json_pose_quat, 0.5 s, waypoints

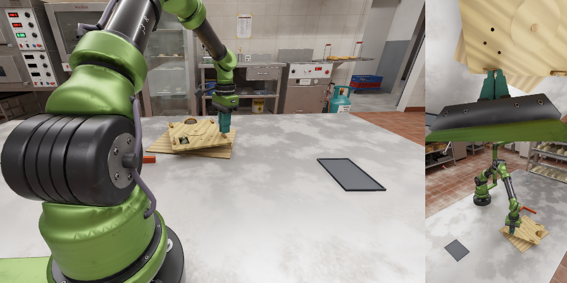R 469 -181 59, 0 0 -100, 89 45 0, 6. Camera -174 -122 314, 90 -2 -43, -3 -100 -1
{"arm": {"position": [0.469, -0.181, 0.059], "rotation": [0.001, 0.525, 0.851, 0.001], "gripper": 0.006}}

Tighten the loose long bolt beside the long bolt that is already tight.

{"arm": {"position": [0.465, -0.182, 0.059], "rotation": [0.002, 0.765, 0.644, 0.000], "gripper": 0.021}}
